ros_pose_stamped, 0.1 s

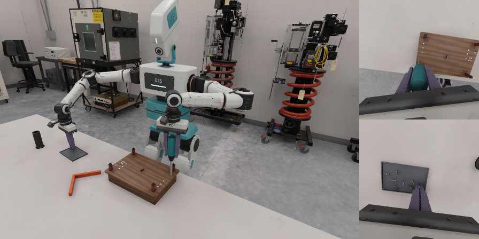R 456 -440 16, -5 1 -100, -12 -99 0, 2. L 424 258 193, 1 0 -100, 25 -97 1, 37. Base. Camera 1070 628 687, -81 -42 -40, -48 88 4
right_pose: {position: {x: 0.4557, y: -0.4400, z: 0.0156}, orientation: {x: -0.998, y: 0.060, z: 0.026, w: 0.002}}
right_gripper: {position: 0.0019}
left_pose: {position: {x: 0.4243, y: 0.2576, z: 0.1927}, orientation: {x: 0.992, y: 0.128, z: 0.002, w: 0.002}}
left_gripper: {position: 0.0371}
base: {forward: 0.0000, left: 0.0000, turn_left: 0.000}

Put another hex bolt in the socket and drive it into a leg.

right_pose: {position: {x: 0.4555, y: -0.4395, z: 0.0146}, orientation: {x: -0.998, y: 0.058, z: 0.027, w: 0.002}}
right_gripper: {position: 0.0029}
left_pose: {position: {x: 0.4250, y: 0.2580, z: 0.1890}, orientation: {x: 0.992, y: 0.128, z: 0.004, w: 0.001}}
left_gripper: {position: 0.0000}
